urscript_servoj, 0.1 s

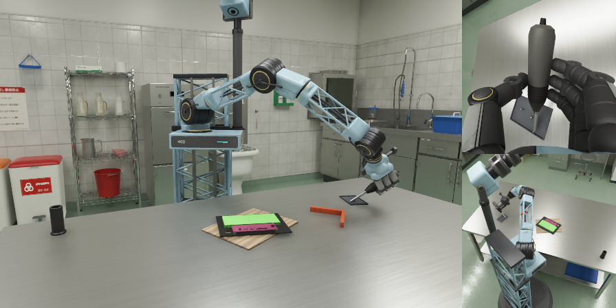R joints -46 68 27 66 27 51 21, 324 842 96, -59 40 -70, 80 40 -44, 31, tips 0 -28 175, 30 26 177, 0 26 177, -30 25 177. Torso joints 505. Base. Camera 1651 323 444, -98 -9 -17, -9 100 0
servoj([-0.8030, 1.1810, 0.4628, 1.1550, 0.4800, 0.8937, 0.3708])
rq_move(203)
set_thumb([0.000, -0.028, 0.175])
set_index([0.030, 0.026, 0.177])
set_middle([0.000, 0.026, 0.177])
set_ring([-0.030, 0.025, 0.177])
set_torso([0.505])
set_base([0.000, 0.000, 0.0000])

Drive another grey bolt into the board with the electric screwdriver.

servoj([-0.7958, 1.2437, 0.4812, 1.0532, 0.4793, 1.0325, 0.3710])
rq_move(229)
set_thumb([0.000, 0.000, 0.164])
set_index([0.030, 0.012, 0.173])
set_middle([0.000, 0.011, 0.173])
set_ring([-0.030, 0.009, 0.172])
set_base([0.000, 0.000, -0.0002])
